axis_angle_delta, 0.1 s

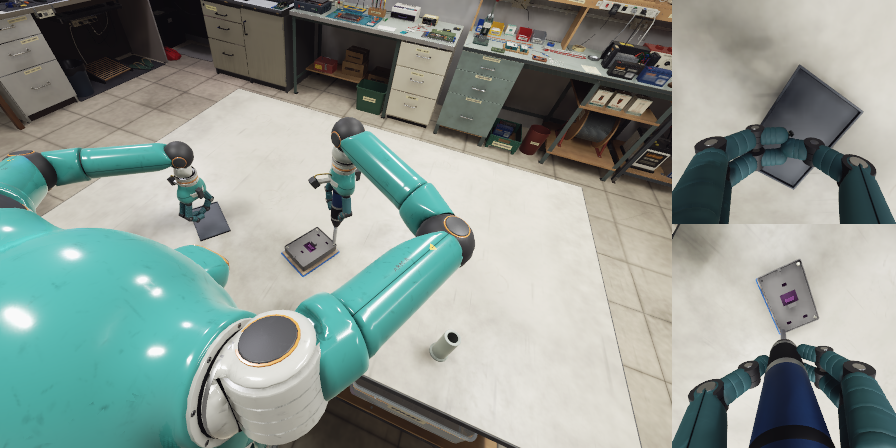R 511 -137 950, 2 2 -100, 71 71 3, 27, tips 0 -23 145, 12 21 146, -12 21 146. L 434 294 793, 0 0 -100, 99 -11 0, 0, tips 0 6 128, 12 -4 130, -12 -4 130. Base. Camera -33 -307 1530, 64 20 -74, 38 -92 8

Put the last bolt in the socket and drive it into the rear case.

right position: 0.0 0.0 0.1; gripper: 1.2; thumb: 0.0 3.1 -1.5; index: 0.0 -2.3 -0.9; middle: 0.0 -2.5 -1.1
left position: -0.1 0.0 0.1; rotation: -0.42 0.86 -0.27 0.1; thumb: 0.0 -0.1 -0.1; index: 0.0 0.1 -0.1; middle: 0.0 0.2 -0.1
base: 0.0 0.0 0.0
